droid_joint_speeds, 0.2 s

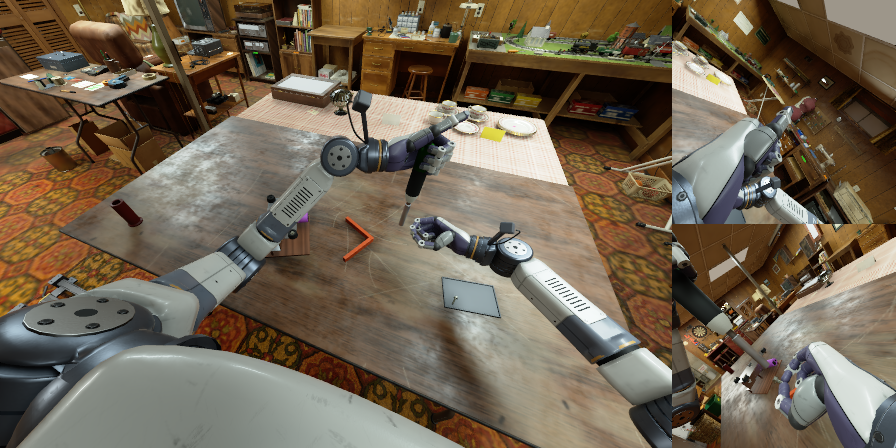R joints 46 36 -63 80 141 -43 -10, 540 -13 168, -47 85 -22, 88 48 1, 0, tips 17 40 106, 19 54 108, 6 45 63, -10 43 56, -22 42 51. L joints 39 20 -28 109 79 -47 61, 531 -48 413, -26 -96 -5, -96 26 -4, 0, tips 65 -95 80, 23 -36 61, 5 -31 62, -11 -28 59, -28 -41 72. Torso joints 706. Base. Head 22 49. Camera 122 29 654, 60 24 -76, 37 -93 0

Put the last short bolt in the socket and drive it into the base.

[-0.46, -0.34, 0.48, -0.19, 0.22, -0.06, -0.12, 1.00, 0.000, 0.000, 0.000, 0.000, 0.000, 0.000, 0.000, 0.000, 0.000, 0.000, 0.000, 0.000, 0.000, 0.000, 0.000, 0.00, 0.00, 0.00, 0.00, -0.01, 0.00, 0.01, 1.00, 0.000, 0.000, 0.000, 0.000, 0.000, 0.000, 0.000, 0.000, 0.000, 0.000, 0.000, 0.000, 0.000, 0.000, 0.000, -0.001, 0.000, 0.000, 0.00, 0.00, 0.00]
